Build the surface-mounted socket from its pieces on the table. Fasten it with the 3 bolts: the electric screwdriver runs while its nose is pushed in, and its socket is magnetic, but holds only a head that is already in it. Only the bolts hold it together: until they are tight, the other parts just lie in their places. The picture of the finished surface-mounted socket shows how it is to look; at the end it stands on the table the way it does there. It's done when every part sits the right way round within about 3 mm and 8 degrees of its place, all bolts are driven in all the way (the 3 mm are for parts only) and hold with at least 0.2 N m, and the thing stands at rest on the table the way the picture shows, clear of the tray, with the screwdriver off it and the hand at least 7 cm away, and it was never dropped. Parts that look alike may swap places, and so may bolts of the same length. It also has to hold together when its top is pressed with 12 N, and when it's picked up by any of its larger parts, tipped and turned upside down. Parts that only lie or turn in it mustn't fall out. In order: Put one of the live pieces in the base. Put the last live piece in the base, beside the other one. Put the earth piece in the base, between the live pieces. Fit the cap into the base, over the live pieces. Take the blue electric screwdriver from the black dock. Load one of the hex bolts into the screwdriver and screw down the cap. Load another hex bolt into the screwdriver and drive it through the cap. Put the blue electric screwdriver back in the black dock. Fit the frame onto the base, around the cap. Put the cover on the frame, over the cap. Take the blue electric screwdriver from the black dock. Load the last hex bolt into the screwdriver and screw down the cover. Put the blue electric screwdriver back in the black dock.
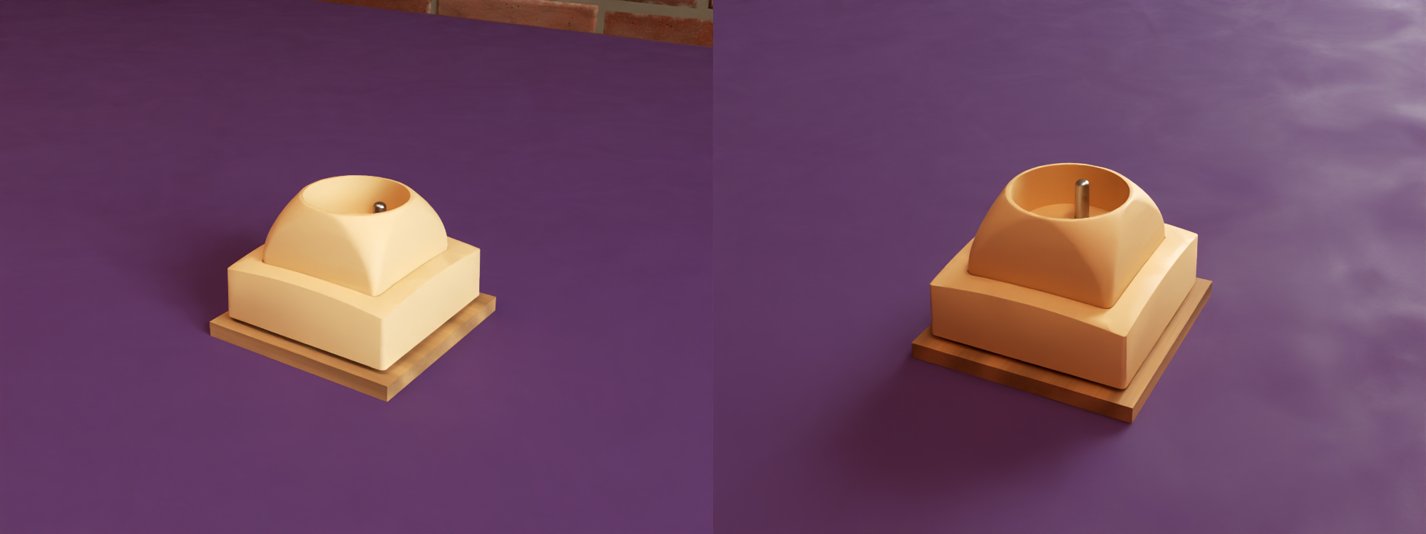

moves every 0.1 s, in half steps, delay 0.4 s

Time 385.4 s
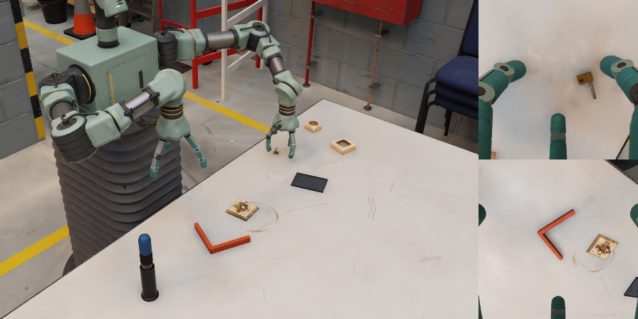C534 R460731590500600500562500579142t500418647i571541647m429541647e404689550 L547791702500600500400500499067t500549652i532481652m468481652e518707762

L480490503500402500500t500506498i509495493m491495493
L480492503500406500500t500504492
L481498505500410500500t500507495i510494498m490494498
L484508502500426500500t500503500i499501497m501501497
L487518503500444500500t500502505i487508491m513508491
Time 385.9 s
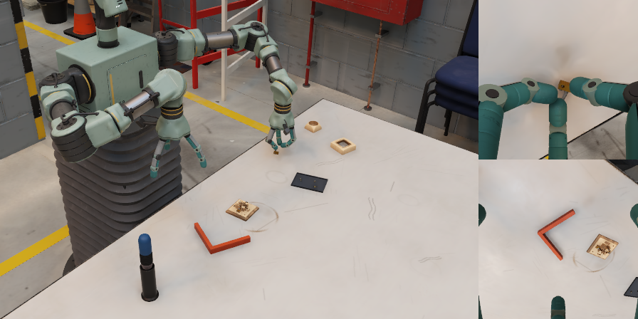C534 R460731590500600500562500579142t500418647i571541647m429541647e404689550 L543790703500600500426500433008t500519639i507496635m493496635e517708765

L491524502500466500500t500492502i479512484m521512484
L496522501t500503501i504498502m496498502
L497514500t500495493
L497506500
hold
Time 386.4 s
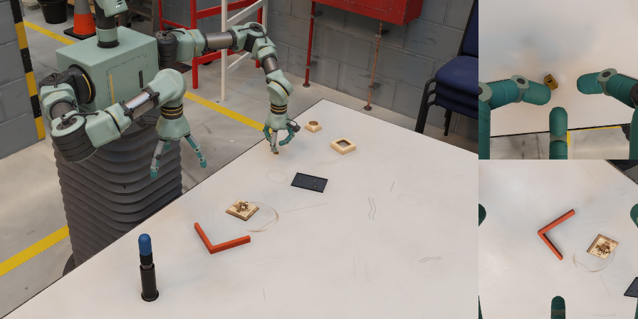C534 R460731590500600500562500579142t500418647i571541647m429541647e404689550 L540792704500600500475500403020t500528640i511494628m489494628e516710767

Lt500498498
hold
hold
hold
hold
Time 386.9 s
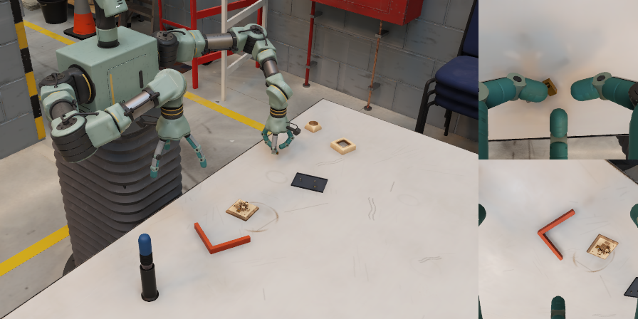C534 R460731590500600500562500579142t500418647i571541647m429541647e404689550 L540795704500600500479500402026t500522633i518490632m482490632e516712766

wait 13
L497498500
L498502501
L498508501
L498516501
L498520501
L498522501
L500520500e506504488
L500514500
L497508500
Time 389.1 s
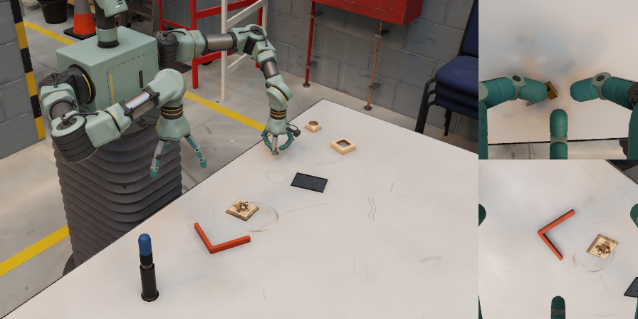C534 R460731590500600500562500579142t500418647i571541647m429541647e404689550 L540797704500600500479500402026t500521633i518490632m482490632e516712766

hold
hold
hold
hold
hold
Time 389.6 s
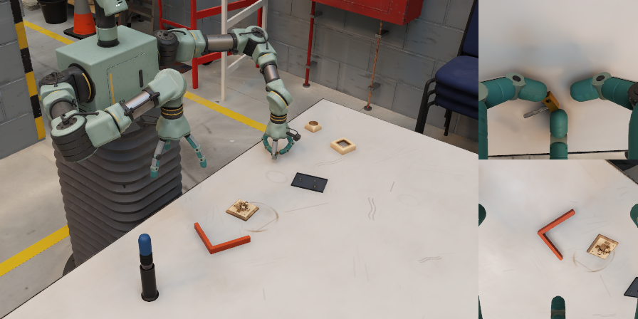C534 R460731590500600500562500579142t500418647i571541647m429541647e404689550 L540801704499600500479500402026t500521633i518490632m482490632e516713764

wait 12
Lt500495500i496502500m504502500
hold
Lt500495500i496502500m504502500
Lt500496500i496502500m504502500
Lt500496500i500499500m500499500
Lt500496500
Lt500496500
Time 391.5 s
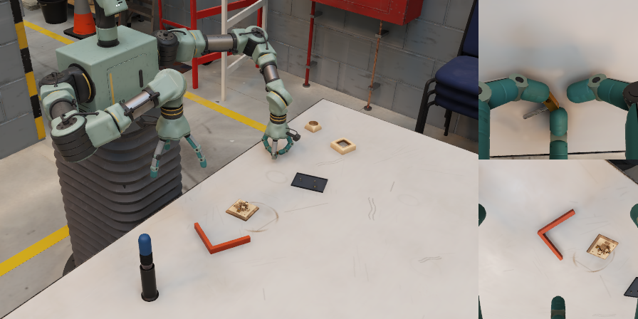C534 R460731590500600500562500579142t500418647i571541647m429541647e404689550 L540801704500600500479500402020t500517633i516491632m484491632e516713765

Lt500496500
Lt500496500
Lt500496500
Lt500495500
Lt500500499i499501499m501501499
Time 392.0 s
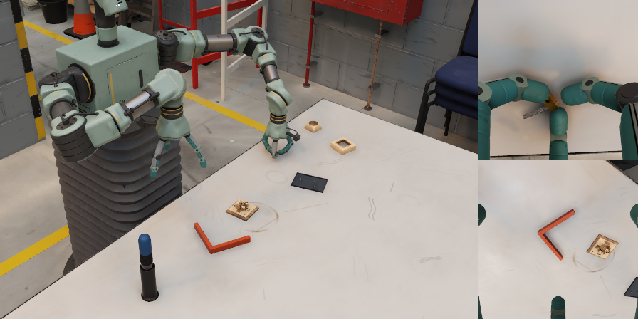C534 R460731590500600500562500579142t500418647i571541647m429541647e404689550 L540801704500600500479500402016t500511633i516491633m484491633e516713765

Lt500499498i496502497m504502497
Lt500498497i493504496m507504496
Lt500495496i491505494m509505494
Lt500496497i491504495m509504495
hold
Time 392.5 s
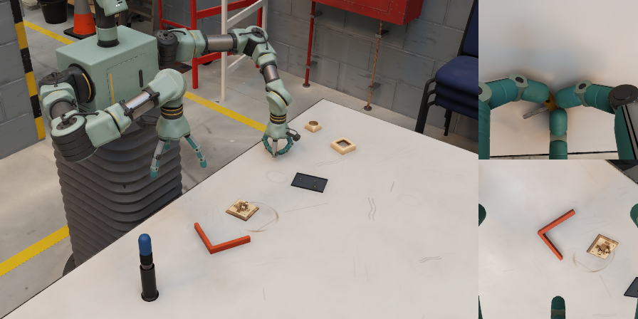C534 R460731590500600500562500579142t500418647i571541647m429541647e404689550 L540801704500600500479500402013t500506632i516491632m484491632e516713765

hold
hold
Lt500499499
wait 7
L499492498
L499486498i490502495
L499476498
L498470501t500499500m510502495
L497472502
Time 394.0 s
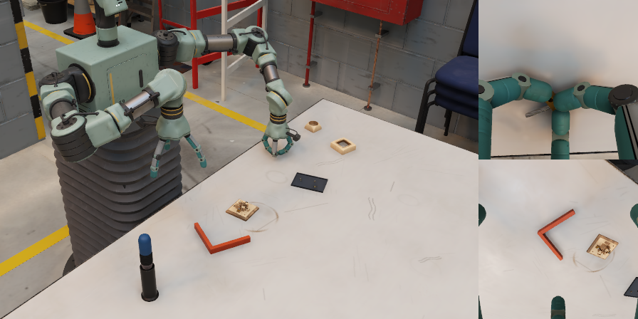C534 R460731590500600500562500579142t500418647i571541647m429541647e404689550 L540801704500600500479500402009t500504629i516494632m484494632e516713765

L498478501
Li490502494
L497492500m510502494
hold
hold
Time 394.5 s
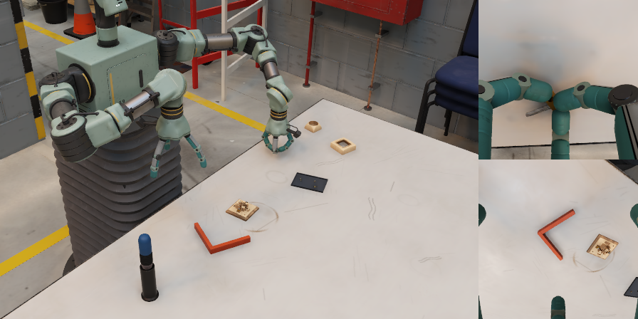C534 R460731590500600500562500579142t500418647i571541647m429541647e404689550 L540797704500600500479500402009t500504630i516494632m484494632e516712766

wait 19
Lm510501494
hold
hold
hold
hold
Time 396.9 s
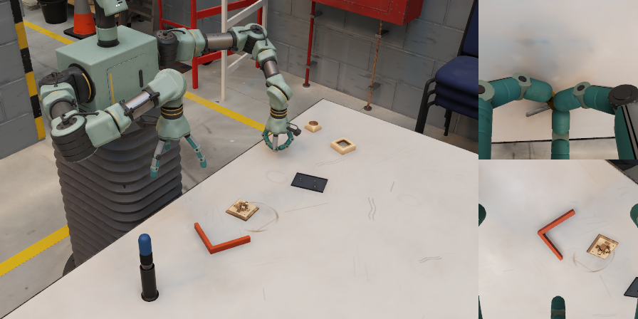C534 R460731590500600500562500579142t500418647i571541647m429541647e404689550 L540796704500600500479500402009t500504630i516494632m484494632e516711766

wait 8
Li489502493
hold
Lt500500501
Lm511501493
hold
hold
hold
Lm511501494
hold
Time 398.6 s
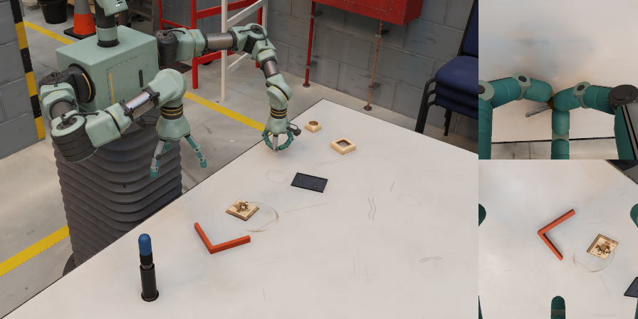C534 R460731590500600500562500579142t500418647i571541647m429541647e404689550 L540796704500600500479500402009t500504630i516494632m484494632e516711766

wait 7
R497498500500496497500t500503501i497498501m503498501 L495492497
R497502502504490492500t500514504i482490505m518490505 L491484489499498498500
R499506506509480485500t500524505i469482506m531482506 L483472475497490500500
R501510512511466476500t500534504i455474502m545474502 L471460454494478502500
R503514513515452468500t500523501i469482499m531482499 L459454435488462507500
R505518516515442458500t500522497i472484493m528484493 L449456418483444511500
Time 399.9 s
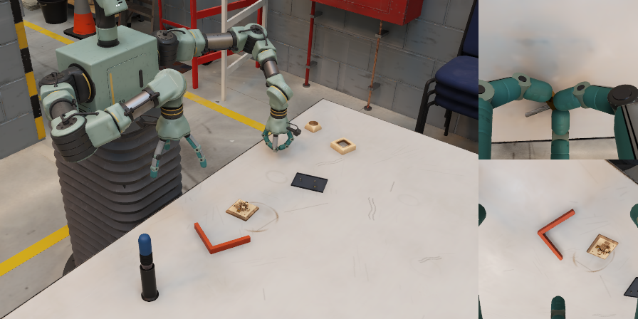C534 R460731590500600500561500579142t500419647i570541647m430541647e404689550 L540795704500600500479500402009t500504630i516494632m484494632e516711766

R507520515513438452500t500523492i474485481m526485481 L442460410480428516500i489501494
R506522518510438449500t500498496i515509497m485509497 L439464406479420522500
R508520519508438445500t500477498i514508501m486508501 L439466403479416524500
R506522521504440443500t500481500 L439466403479416529500e516516465
R508522519499444440500t500500499i498499501m502499501 L440468405482416532500i489501493
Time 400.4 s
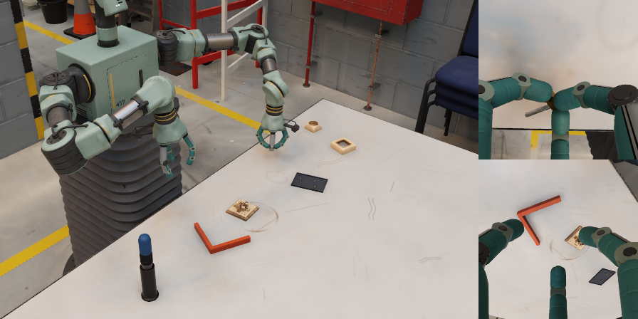C534 R462734592518598511536483592053t500455651i525514650m475514650e397698547 L534788694497600493499493400009t500504630i516494632m484494632e517711763

R508524519496446437500t500511499i491495500m509495500 L439466406482418535500
R510524520494452441500t500512500i490494500m510494500 L439468406484418538500t500500499
R514526522494460447500t500512500i490494500m510494500 L439470403484420541500
R521530524495472458500t500512500i491495500m509495500 L439470403485422545500
R529536528496482472500t500512500i496498500m504498500 L439468403486424550500
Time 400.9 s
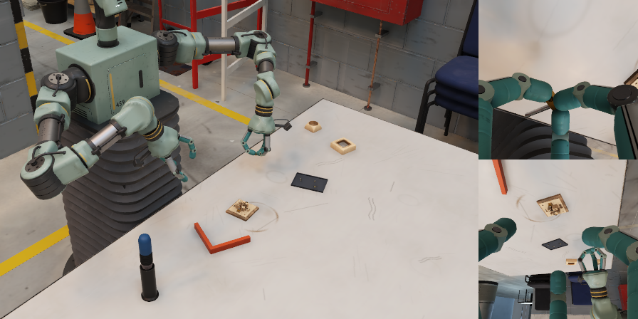C534 R465739597546583531481476595064t500448647i530517646m470517646e382715544 L521781672489596474560485421009t500504630i516494632m484494632e520714757

R535538528499492486500t500512500i496498500m504498500 L440468405488426553500t500500501
R536538530t500512500 L439468406490428556500e504548441
R531532527500500497500t500512500 L439470406490430559500
R523522520t500506498i491495496m509495496 L437472404491432560500
R513512513t500515492i479488487m521488487 L440472407493436562500
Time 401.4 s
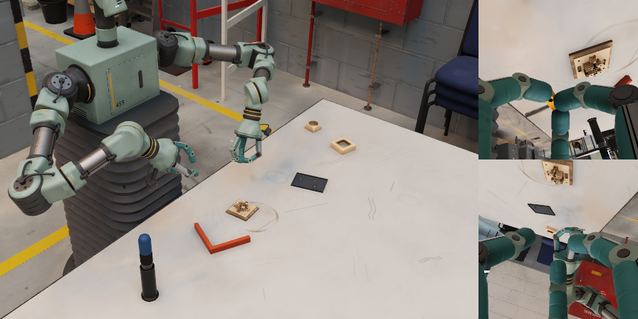C534 R469745602563565543449493586031t500468647i516509647m484509647e373729546 L507774650482587454596505471009t500504630i516494632m484494632e523722747

R505506506t500523486i469482476m531482476 L442474413494442561500t500499500
Rt500519488i477486481m523486481 L452476426495452552500
Rt500511494i481492486m519492486 L464482444495464539500
Rt500509495i484493489m516493489 L477488465497476525500
Rt500507496i485494490m515494490 L488494484498488514500
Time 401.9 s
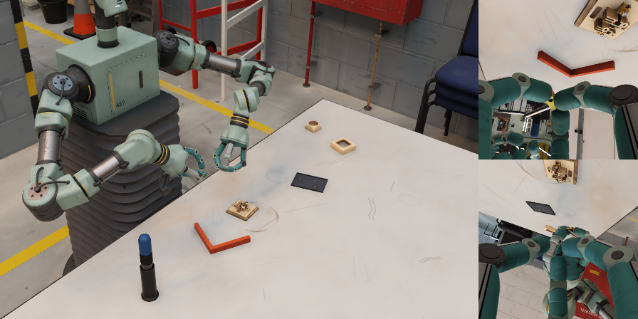C534 R476752607564563544447494585006t500484644i507504643m493504643e379735549 L494768628475574437587546520010t500504630i516494632m484494632e522735733

Rt500507496i486495491m514495491
Rt500506497i487496492m513495492
Rt500505498i488496493m512496493 L498498501
Ri489496494m511496494 Li489501494
Rt500504498i490497494m510497494
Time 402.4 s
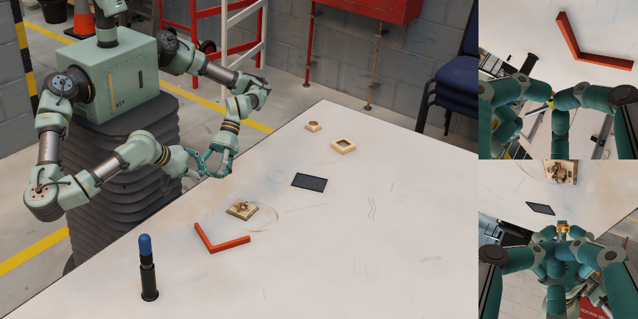C534 R476752607564563544448494585000t500490641i505500641m495500641e380735549 L486764616473565429562568538009t500504630i516494632m484494632e519744723

Rt500495505i508507505m492507505
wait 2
Rt500498501
L498496501
Ri501501500m499501500
hold
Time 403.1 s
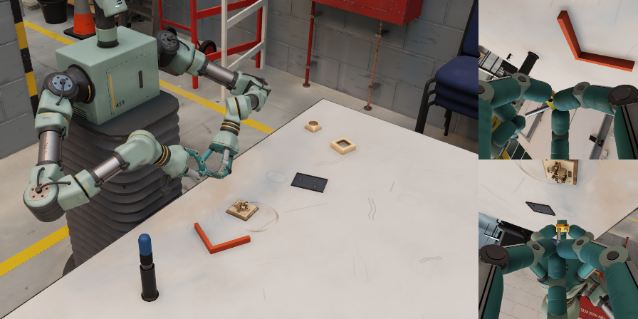C534 R476752607564563544448494585008t500486646i510505645m490505645e380735549 L486764615472564429562569538009t500504630i516494632m484494632e519745723

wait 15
R501498504498500501500
R503500508
R507504509497502502500
R510506513 Lm511501493
R511510514498502501500 Lt500500499
R514512514498502501500
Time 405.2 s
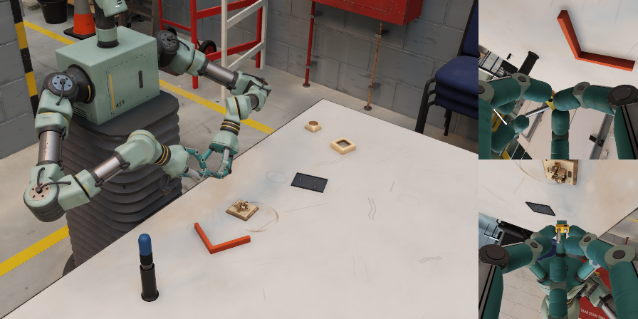C534 R477752607564563544448495585016t500484647i514508646m486508646e380735549 L486764615472564429562569538009t500504630i516494632m484494632e519745723

R513514513
R511512511
R509508508
R505504506
hold
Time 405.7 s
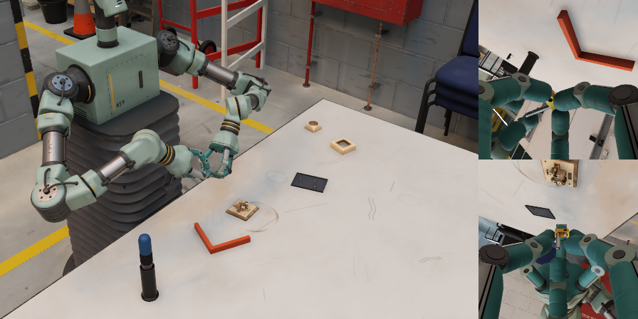C534 R479755610564565542449495586016t500484647i514508646m486508646e384736550 L487764615472564429562569538009t500504630i516494632m484494632e519745723

R500500503
hold
Lt500500501
hold
hold
hold
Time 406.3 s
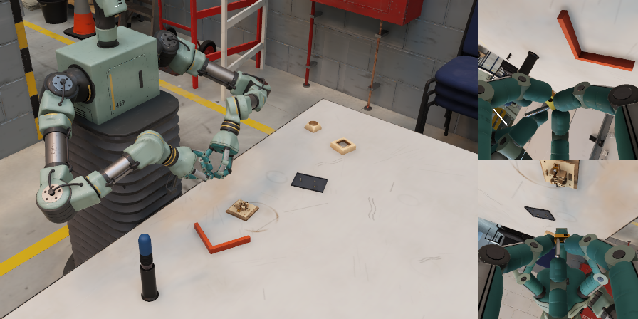C534 R481757611564565542449495586016t500484647i514508646m486508646e386738551 L486764615472564429562569538009t500504630i516494632m484494632e519745723

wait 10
Lt500499500
hold
hold
hold
hold
hold
